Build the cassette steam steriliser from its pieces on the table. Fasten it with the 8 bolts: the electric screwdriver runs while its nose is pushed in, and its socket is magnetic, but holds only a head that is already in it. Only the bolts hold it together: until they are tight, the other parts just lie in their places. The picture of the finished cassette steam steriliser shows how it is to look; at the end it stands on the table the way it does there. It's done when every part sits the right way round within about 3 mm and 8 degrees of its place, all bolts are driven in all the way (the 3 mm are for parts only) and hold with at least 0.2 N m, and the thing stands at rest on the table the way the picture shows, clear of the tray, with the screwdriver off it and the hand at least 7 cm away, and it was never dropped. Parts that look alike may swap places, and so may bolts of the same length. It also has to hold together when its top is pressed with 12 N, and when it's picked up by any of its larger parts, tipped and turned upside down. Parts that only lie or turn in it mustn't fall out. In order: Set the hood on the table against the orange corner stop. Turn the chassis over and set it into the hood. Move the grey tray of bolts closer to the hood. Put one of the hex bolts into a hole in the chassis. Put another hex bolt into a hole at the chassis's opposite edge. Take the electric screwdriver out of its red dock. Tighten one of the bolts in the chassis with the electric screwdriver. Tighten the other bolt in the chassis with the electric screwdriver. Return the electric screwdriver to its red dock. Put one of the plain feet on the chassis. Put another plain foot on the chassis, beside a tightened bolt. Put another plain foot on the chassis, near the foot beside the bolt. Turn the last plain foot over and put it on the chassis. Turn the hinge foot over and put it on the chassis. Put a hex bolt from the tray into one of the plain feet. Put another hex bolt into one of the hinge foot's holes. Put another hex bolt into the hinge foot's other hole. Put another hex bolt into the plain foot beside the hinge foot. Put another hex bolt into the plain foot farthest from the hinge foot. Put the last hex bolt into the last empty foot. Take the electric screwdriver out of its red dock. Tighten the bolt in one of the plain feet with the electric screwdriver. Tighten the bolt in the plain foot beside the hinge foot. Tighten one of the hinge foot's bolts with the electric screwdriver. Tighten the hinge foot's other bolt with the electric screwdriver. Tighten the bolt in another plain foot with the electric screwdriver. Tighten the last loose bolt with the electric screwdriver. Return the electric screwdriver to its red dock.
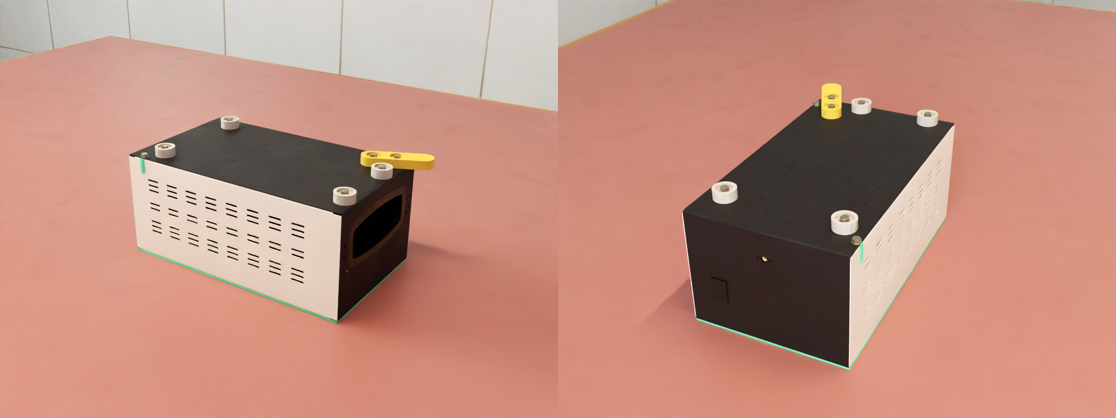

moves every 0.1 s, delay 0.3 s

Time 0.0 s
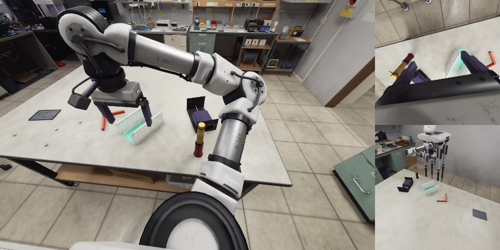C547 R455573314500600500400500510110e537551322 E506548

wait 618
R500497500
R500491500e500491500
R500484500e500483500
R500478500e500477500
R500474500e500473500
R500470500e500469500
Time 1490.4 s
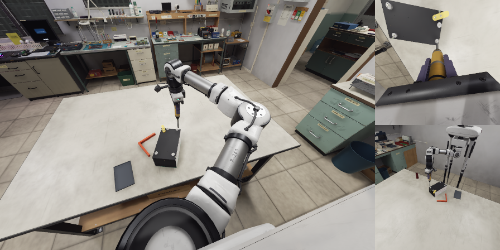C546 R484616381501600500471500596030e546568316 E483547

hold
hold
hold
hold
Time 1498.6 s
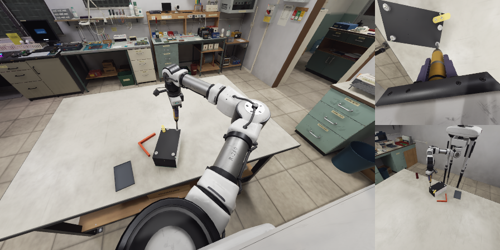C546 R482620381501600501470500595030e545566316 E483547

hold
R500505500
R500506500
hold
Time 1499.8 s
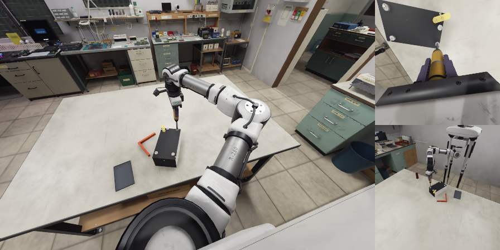C546 R482621381501600501470500595030e545566316 E483547

hold
R500506500
hold
hold
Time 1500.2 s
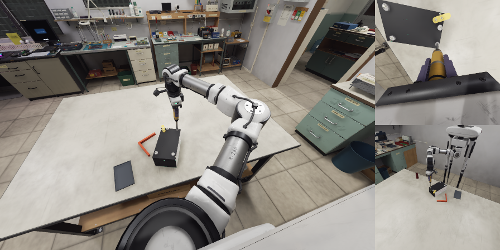C546 R482621381501600501470500595030e545566316 E483547

R500507500
hold
hold
R500506501
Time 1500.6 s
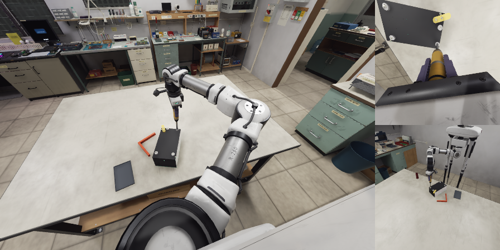C546 R482621381501600501470500595030e545566316 E483547

hold
hold
R500506500
hold
hold
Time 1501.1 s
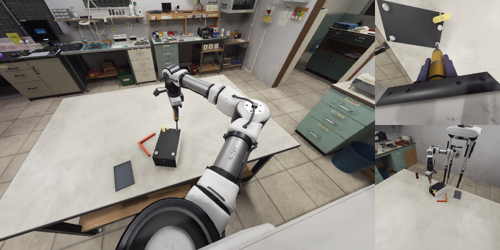C546 R482621381501600500470500595030e545566317 E483547

Re500493499
hold
hold
hold
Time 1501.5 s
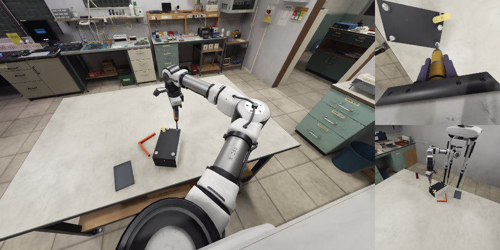C546 R482621381501600501470500595030e545565316 E483547

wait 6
R500505500
R500504500
R499502500
R498500500500500499500
R494499499501500495500
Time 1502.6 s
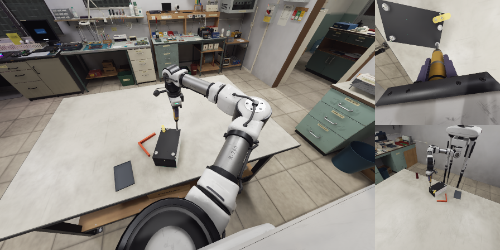C546 R482621381501600501470500595030e545564316 E483547

R488501497503500490500
R483503496504500486500
R481504496504500484500
R481506496504500484500
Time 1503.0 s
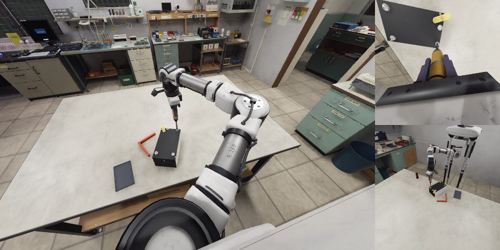C546 R480620380509600503470500595030e541561318 E483547

R482507496504500485500
R486505496504500488500
R490502498503500492500
R495499499
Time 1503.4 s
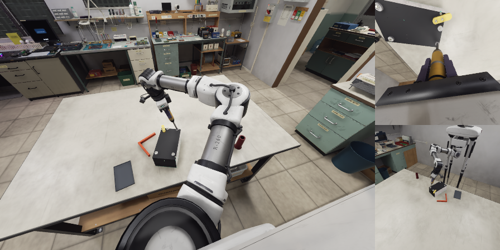C546 R472622378533594508471502596030e527556324 E483547

R498496500
hold
hold
R500499499500500499500
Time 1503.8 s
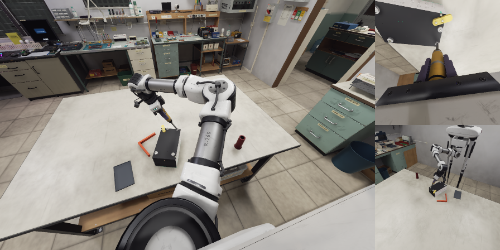C546 R469622377540591511471502596030e523555325 E483547

hold
hold
hold
hold
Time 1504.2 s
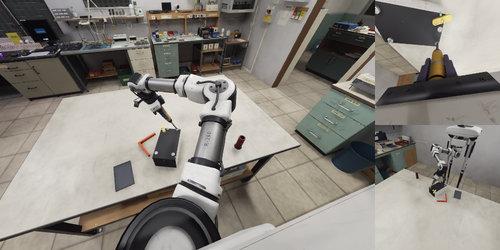C546 R469622377540591511471502596030e522555325 E483547

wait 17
R500498500
R500495501500501502500
R500492502499503506500
R501491503499506510500
R502490505498510515500
R503491507498512519500
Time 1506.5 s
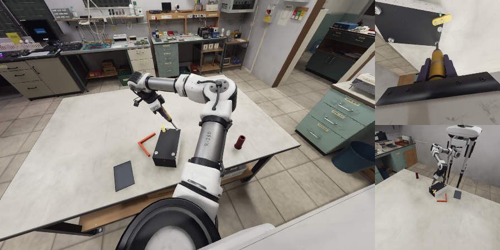C546 R469620378537593509472501596030e524555325 E483547

R503493508498512519500
R503495508498510516500
R502497506499507512500
R502499503499504507500
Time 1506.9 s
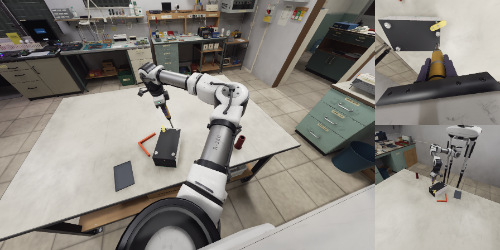C546 R470617380513599502488499599030e532558322 E483547

R501499501500502503500
hold
hold
hold
